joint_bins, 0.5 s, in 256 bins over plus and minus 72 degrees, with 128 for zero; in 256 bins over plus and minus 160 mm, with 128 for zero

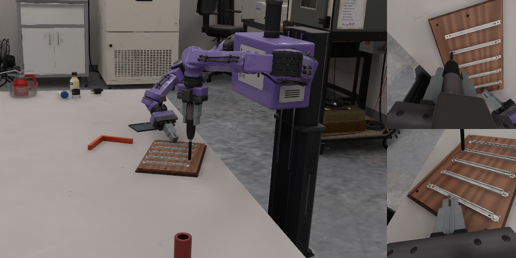R joints 50 50 106 103 -46 -59 121, 427 -39 34, -15 83 -53, 98 18 0, 3. L joints 109 51 74 116 69 101 -113, 444 166 163, 1 0 -100, 57 -82 1, 32. Torso joints 686. Base. Camera 1130 1771 667, -38 -88 -29, -92 39 4

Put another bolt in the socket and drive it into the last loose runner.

128 128 128 128 128 128 128 15 128 128 128 128 128 128 128 59 128 128 128 128
